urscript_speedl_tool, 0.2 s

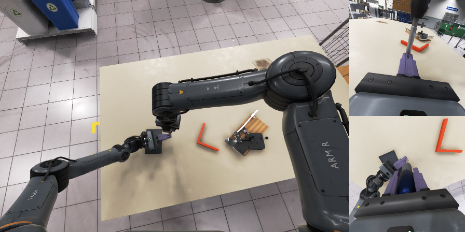R -23 645 193, 1 100 1, 98 -1 -17, 35. L -31 808 191, 96 10 26, 26 0 -97, 2. Base. Head 0 69. Camera 865, 0 93 36, 100 0 0

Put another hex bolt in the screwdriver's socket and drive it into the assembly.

speedl(in_tool([-0.010, -0.001, 0.006, -0.03, -0.01, 1.23]), a=5) # right
rq_move(255) # right
speedl(in_tool([0.000, 0.000, 0.000, 0.00, 0.00, 0.00]), a=5) # left
rq_move(243) # left
set_base([0.000, 0.000, 0.00])
set_head([0.00, 0.00])
